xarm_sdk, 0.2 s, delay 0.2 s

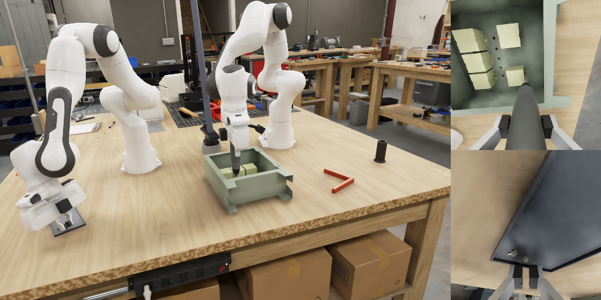R 471 -616 22, 22 27 -94, -77 64 0, 8. L 484 -29 190, 0 -1 -100, 100 -7 0, 37. Camera 1413 -333 582, -89 26 -37, 30 95 -5
right.set_servo_cartesian([470.8, -615.7, 22.4, 179.8, 20.1, -129.9])
right.set_gripper_position(84)
left.set_servo_cartesian([484.2, -29.1, 190.0, 179.7, 0.4, 86.0])
left.set_gripper_position(390)

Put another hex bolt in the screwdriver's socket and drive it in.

right.set_servo_cartesian([471.8, -615.2, 19.0, 179.8, 20.1, -130.0])
right.set_gripper_position(95)
left.set_servo_cartesian([487.1, -29.2, 189.7, 179.7, 0.3, 86.0])
left.set_gripper_position(288)
